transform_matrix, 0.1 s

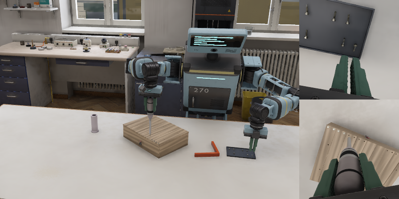R 601 -305 1017, 0 0 -100, -8 -100 0, 33. L 560 227 814, 6 -4 -100, 5 100 -4, 6. Base. Camera 2054 -69 1643, -92 -15 -37, -17 99 1
right matrix: 0.997 -0.080 -0.001 0.601 -0.080 -0.997 0.003 -0.305 -0.001 -0.003 -1.000 1.017; gripper: 0.033
left matrix: -0.997 0.052 0.058 0.560 0.050 0.998 -0.041 0.227 -0.060 -0.038 -0.997 0.814; gripper: 0.006
base: 0.000 0.000 0.000

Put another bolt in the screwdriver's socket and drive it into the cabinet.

right matrix: 0.997 -0.081 -0.001 0.601 -0.081 -0.997 0.003 -0.304 -0.002 -0.003 -1.000 1.016; gripper: 0.000
left matrix: -0.989 0.130 0.066 0.559 0.129 0.992 -0.013 0.232 -0.067 -0.004 -0.998 0.801; gripper: 0.008
